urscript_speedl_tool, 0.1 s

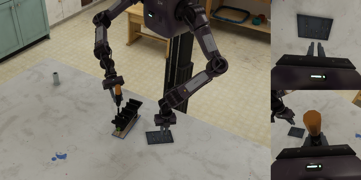R -79 1091 1337, 31 65 -70, -91 0 -41, 28. L 172 1247 1247, 0 100 1, 99 0 16, 12. Base. Camera 1332, 1 61 79, 100 -1 0

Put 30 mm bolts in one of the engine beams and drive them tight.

speedl(in_tool([0.000, 0.000, 0.000, 0.00, 0.00, 0.00]), a=5) # right
rq_move(254) # right
speedl(in_tool([0.000, 0.000, 0.000, 0.00, 0.00, 0.00]), a=5) # left
rq_move(227) # left
set_base([0.000, 0.000, 0.00])
